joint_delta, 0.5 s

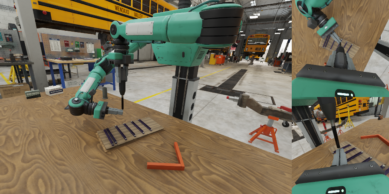R joints 50 24 -78 59 -43 96 -114, 493 -72 856, -73 66 -17, 68 74 0, 2. L joints 82 10 -88 102 -98 92 0, 483 -68 1025, 0 0 -100, -100 1 0, 30. Torso joints 722. Base. Camera 887 406 1155, -74 -59 -33, -64 77 4

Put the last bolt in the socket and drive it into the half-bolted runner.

R500500501500502501500498 L493502506499494505657490 B500500500
